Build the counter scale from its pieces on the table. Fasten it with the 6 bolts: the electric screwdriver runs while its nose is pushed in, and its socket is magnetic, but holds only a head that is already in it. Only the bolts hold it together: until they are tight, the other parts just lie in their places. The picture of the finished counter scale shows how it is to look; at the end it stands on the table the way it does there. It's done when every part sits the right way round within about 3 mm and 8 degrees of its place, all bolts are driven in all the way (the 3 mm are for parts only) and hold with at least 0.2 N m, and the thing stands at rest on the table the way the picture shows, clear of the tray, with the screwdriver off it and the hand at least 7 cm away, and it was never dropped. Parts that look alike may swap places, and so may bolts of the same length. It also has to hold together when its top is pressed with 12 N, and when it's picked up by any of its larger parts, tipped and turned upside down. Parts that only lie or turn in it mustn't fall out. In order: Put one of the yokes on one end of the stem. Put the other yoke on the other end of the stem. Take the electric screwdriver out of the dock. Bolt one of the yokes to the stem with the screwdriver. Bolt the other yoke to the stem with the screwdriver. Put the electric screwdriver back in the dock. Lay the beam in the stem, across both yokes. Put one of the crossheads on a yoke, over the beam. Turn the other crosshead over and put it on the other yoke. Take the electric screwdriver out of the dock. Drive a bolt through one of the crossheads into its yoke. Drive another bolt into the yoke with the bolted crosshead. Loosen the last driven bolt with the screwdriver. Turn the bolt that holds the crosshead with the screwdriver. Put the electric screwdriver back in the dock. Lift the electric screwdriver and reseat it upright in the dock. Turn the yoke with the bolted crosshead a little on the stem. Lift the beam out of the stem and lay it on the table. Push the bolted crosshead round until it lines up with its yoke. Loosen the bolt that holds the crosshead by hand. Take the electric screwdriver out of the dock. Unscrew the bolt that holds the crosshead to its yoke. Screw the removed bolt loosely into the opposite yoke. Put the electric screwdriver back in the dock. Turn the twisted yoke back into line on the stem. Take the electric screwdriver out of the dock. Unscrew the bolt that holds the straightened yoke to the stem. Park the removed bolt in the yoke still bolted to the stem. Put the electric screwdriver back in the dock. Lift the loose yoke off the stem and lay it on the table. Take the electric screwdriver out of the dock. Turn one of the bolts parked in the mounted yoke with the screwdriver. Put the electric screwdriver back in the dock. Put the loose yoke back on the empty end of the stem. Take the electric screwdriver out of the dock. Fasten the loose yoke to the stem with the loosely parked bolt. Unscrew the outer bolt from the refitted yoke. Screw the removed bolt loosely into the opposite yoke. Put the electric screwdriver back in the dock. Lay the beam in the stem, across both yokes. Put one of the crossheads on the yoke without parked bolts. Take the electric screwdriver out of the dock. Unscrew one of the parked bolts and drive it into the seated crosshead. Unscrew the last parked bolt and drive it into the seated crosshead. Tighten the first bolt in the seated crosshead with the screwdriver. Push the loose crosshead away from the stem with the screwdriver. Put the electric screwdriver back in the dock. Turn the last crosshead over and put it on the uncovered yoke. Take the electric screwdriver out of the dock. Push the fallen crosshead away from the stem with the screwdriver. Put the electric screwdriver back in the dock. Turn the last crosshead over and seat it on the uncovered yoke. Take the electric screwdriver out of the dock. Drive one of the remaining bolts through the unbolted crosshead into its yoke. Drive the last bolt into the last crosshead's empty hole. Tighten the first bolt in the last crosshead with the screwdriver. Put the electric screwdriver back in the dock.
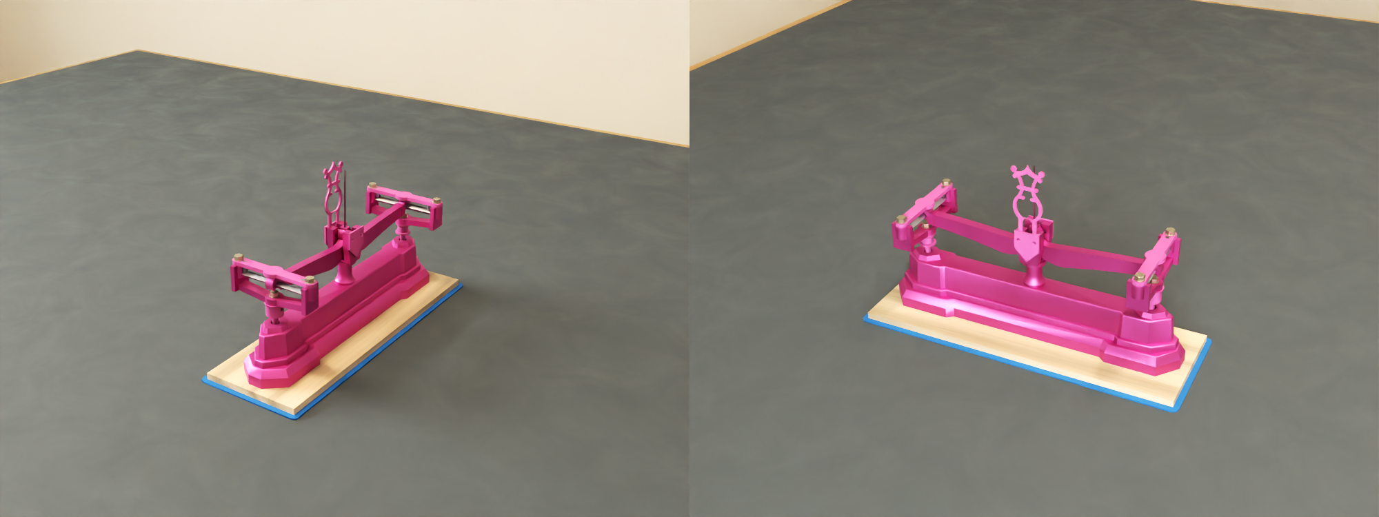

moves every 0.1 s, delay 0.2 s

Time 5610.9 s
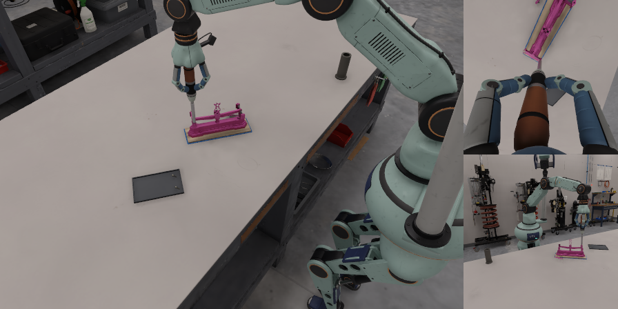C546 R467657464499600502527502404023t500474644i514507642m485507642e548576434

Rt499529484
Rt499528484
Rt499528484
Rt499529484m518481485
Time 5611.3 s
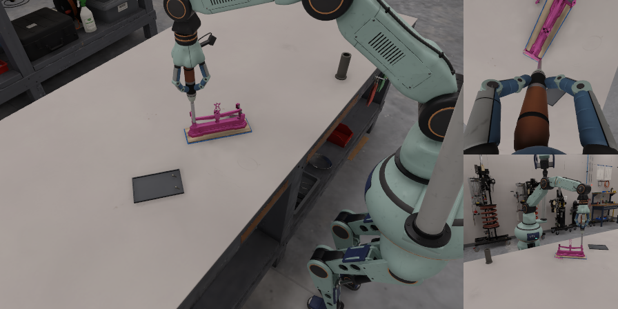C546 R467657464499600502527502404023t500475644i514507642m485507642e548576434

Rt499529484
Rt499528484
Rt499528484m519482485
Rt499528484
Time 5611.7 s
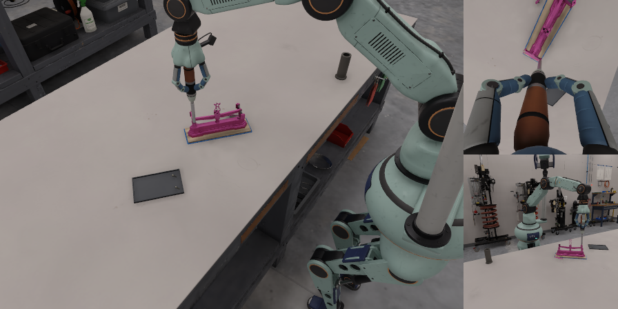C546 R467657464499600502527502404023t500474644i514507642m485507642e548576434

Rt499529484
Rt499529484
Rt499528484
Rt499528484
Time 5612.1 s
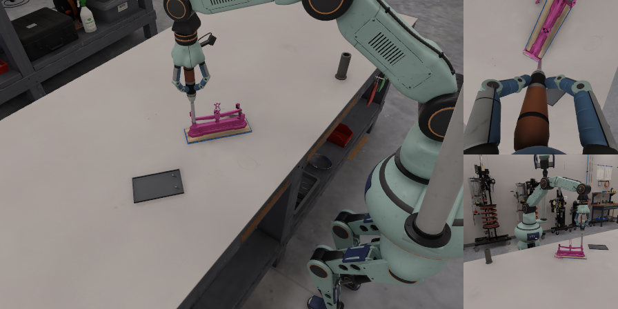C546 R467657464499600502527502404023t500475644i514507642m485507642e548576434

Rt499529484
Rt499529484
Rt499528484
Rt499528484
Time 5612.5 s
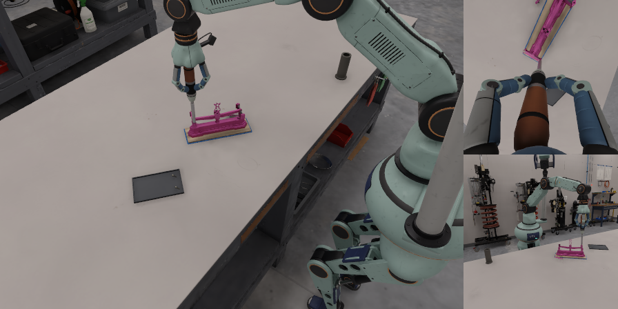C546 R467657464499600502527502404023t500475644i514507642m485507642e548576434

Rt499529484
Rt499529484
Rt499528484
Rt499528484
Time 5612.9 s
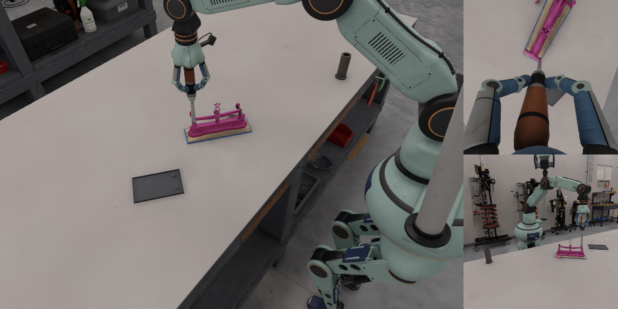C546 R467657464499600502527502404023t500475644i514507642m485507642e548576434

Rt499529484
Rt499529484
Rt499529484
Rt499528484
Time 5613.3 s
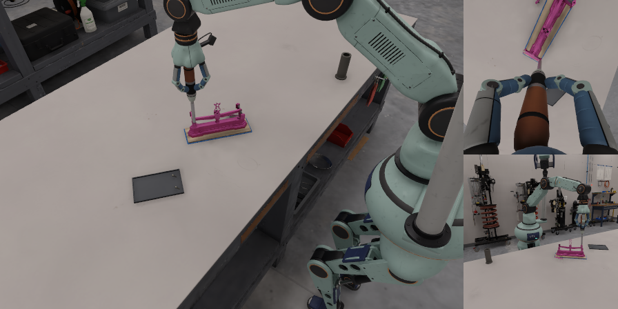C546 R467657464499600502527502404023t500475644i514507642m485507642e548576434

Rt499528484
Rt499529484i483485487
Rt499529484
Rt499529484
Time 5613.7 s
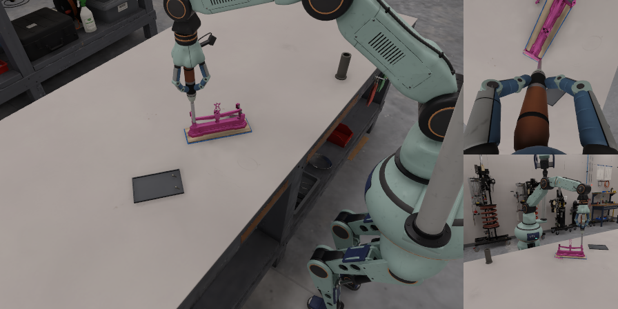C546 R467657464499600502527502404023t500474644i514507642m485507642e548576434

Rt499529484
Rt499529484
Rt499529484
Rt499529484
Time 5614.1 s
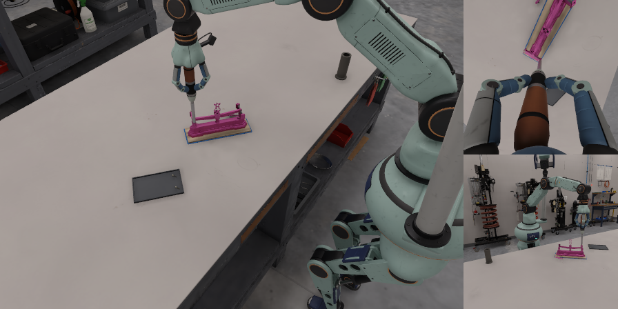C546 R467657464499600502527502404023t500475644i514507642m485507642e548576434

Rt499529484
Rt499529484
Rt499529484
Rt499529484
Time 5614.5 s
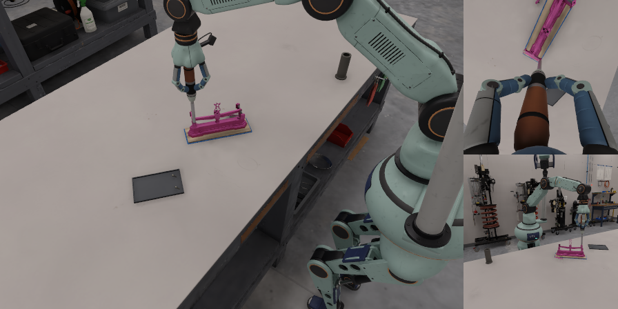C546 R467657464499600502527502404023t500475644i514507642m485507642e548576434

Rt499529484
Rt499529484
Rt499529484
Rt499529484
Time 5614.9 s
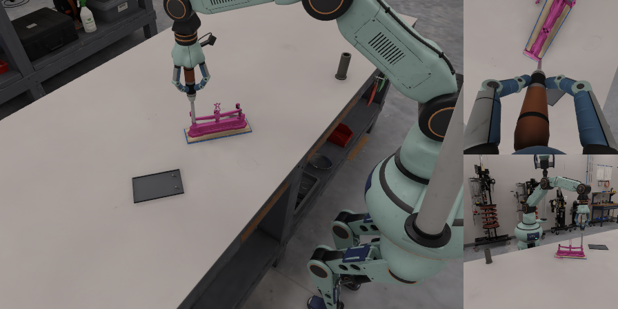C546 R467657464499600502527502404023t500475644i514507642m485507642e548576434

Rt499529484
Rt499529484
Rt499529484
Rt499529484
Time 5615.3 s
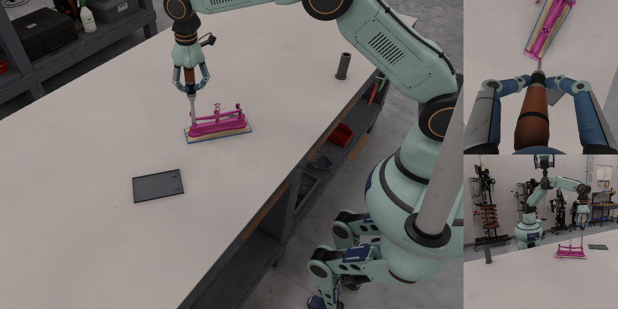C546 R467657464499600502527502404023t500475644i514507642m485507642e548576434

Rt499529484i484485487
Rt499529484
Rt499529484
Rt499529484
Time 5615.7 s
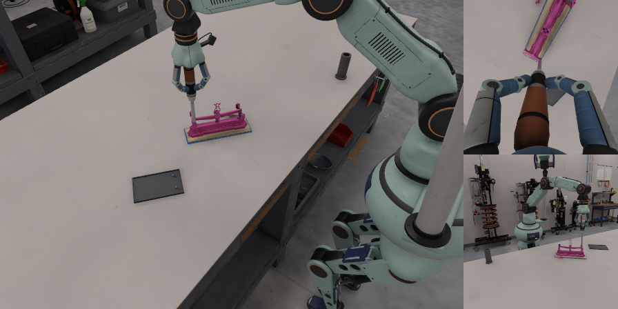C546 R467657464499600502527502404023t500475644i514507642m485507642e548576434

Rt499529484
Rt499529484
Rt499529484
Rt499529484
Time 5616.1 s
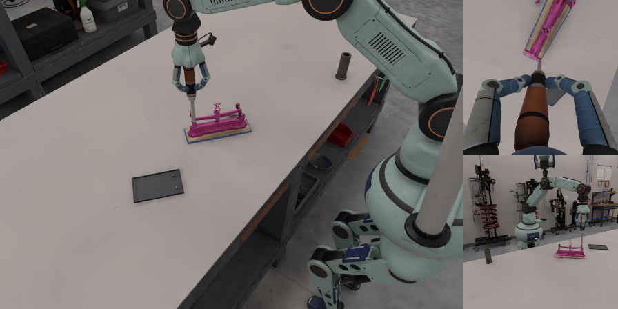C546 R467657464499600502527502404023t500475644i514507642m485507642e548576434

Rt499529484
Rt499529484
Rt499529484
Rt499529484
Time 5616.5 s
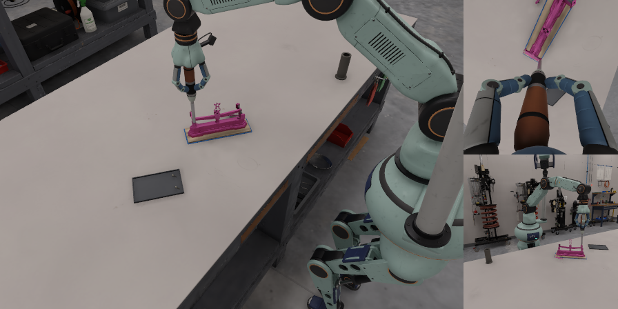C546 R467657464499600502527502404023t500475644i514507642m485507642e548576434

Rt499529484
Rt499529484
Rt499529484
Rt499529484
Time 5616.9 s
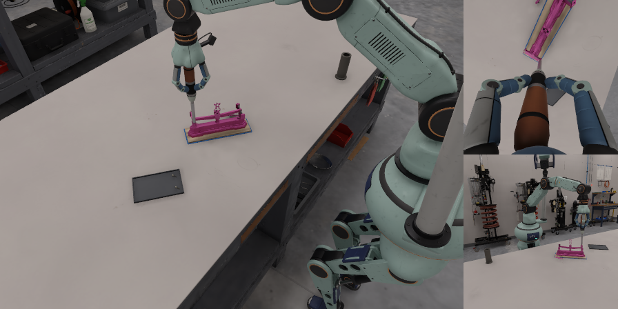C546 R467657464499600502527502404023t500475644i514507642m485507642e548576434

Rt499529484
Rt499529484
Rt499529484
Rt499529484
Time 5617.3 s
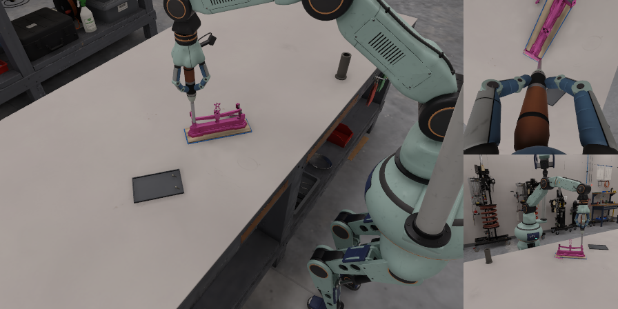C546 R467657464499600502527502404023t500475644i514507642m485507642e548576434

Rt499529484m520483485
Rt499529483
Rt499529483
R500501500t499529483
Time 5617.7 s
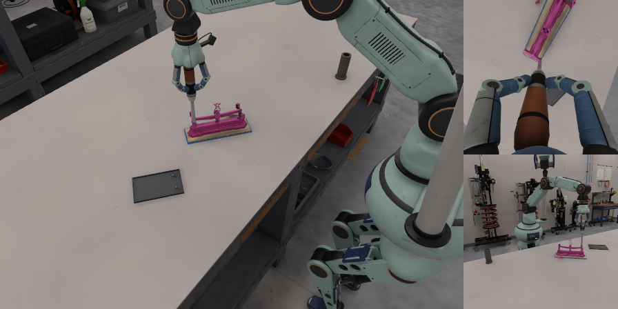C546 R467657464499600502527502404023t500475644i514507642m485507642e548576434

R500502500t499529483
R500504500t499529484
R500507500t499528484
R500508500t499528484
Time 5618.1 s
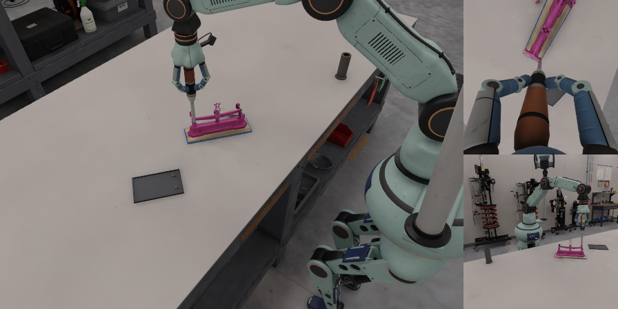C546 R467657464499600502527503404022t500475644i514507642m485507642e548576434

Rt499529483m519482485
Rt499528484
R500505499t499528484
Rt499528484
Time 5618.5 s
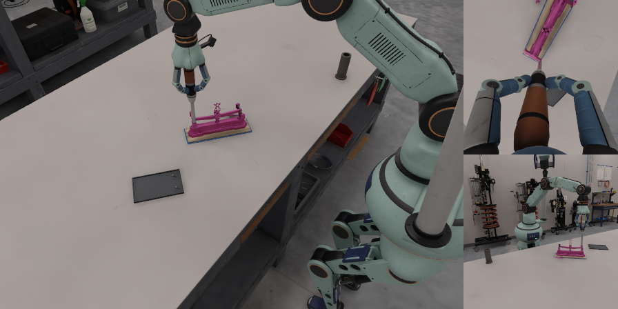C546 R467658464499600502527503404022t500475644i514507642m485507642e548576434

R500505500t499528484
Rt499528484
R500505500t499528484
Rt499528484
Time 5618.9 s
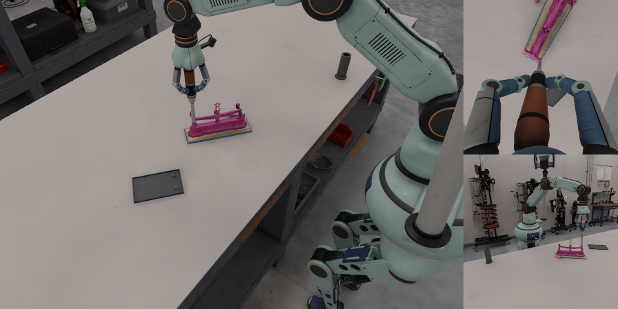C546 R467658463499600502527503404022t500475644i514507642m485507642e548576434

Rt499528484
Rt499528484
R500503500t499528484
R499500500t499528484
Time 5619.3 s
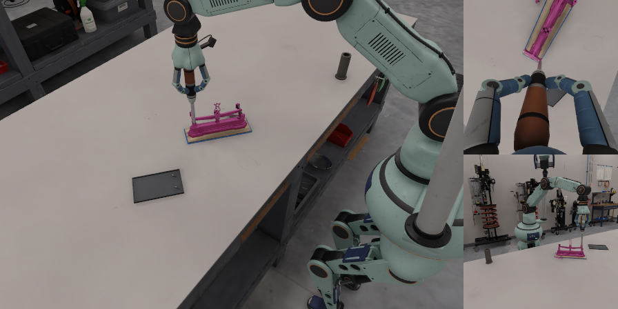C546 R467658463499600502527503404022t500475644i514507642m485507642e548576434

R499497500t499528484
R500498499t499529484
Rt499529483
R500499500t499528484
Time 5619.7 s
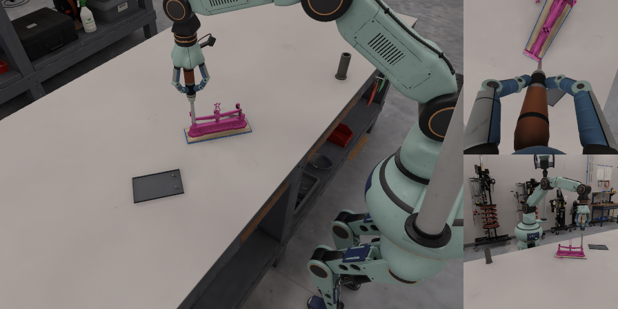C546 R467657463499600502527503404023t500475644i514507642m485507642e548576434

Rt499528484
Rt499529483
Rt499529483
Rt499529483
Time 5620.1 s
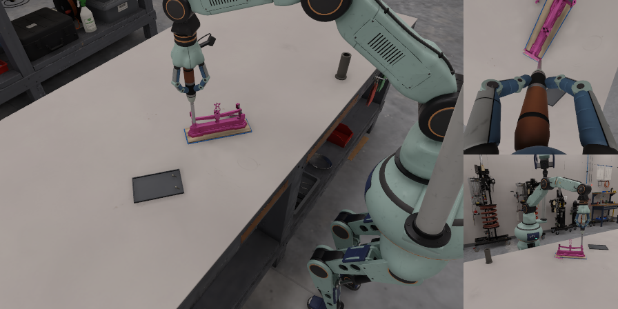C546 R467657463499600502527502404023t500475644i514507642m485507642e548576434

Rt499528484
Rt499528484
Rt499529483
R501501499t499529483
